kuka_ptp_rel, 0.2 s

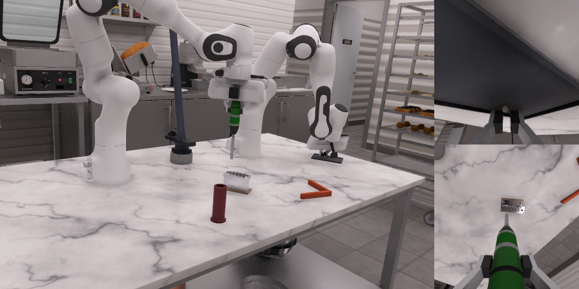R joints 101 -23 -53 138 -21 58 -62, 373 -34 1060, -1 0 -100, 82 57 -1, 35. L joints 3 35 -46 151 9 13 -77, 264 703 778, -35 20 -91, -49 -87 0, 9. Camera 1328 -910 1257, -74 62 -25, 63 77 6

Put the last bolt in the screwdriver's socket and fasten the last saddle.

R: GRIP(0.3)
L: PTP_REL {A1 -0.13, A2 0.07, A3 0.12, A4 -0.03, A5 0.03, A6 -0.07, A7 -0.02}
L: GRIP(9.6)
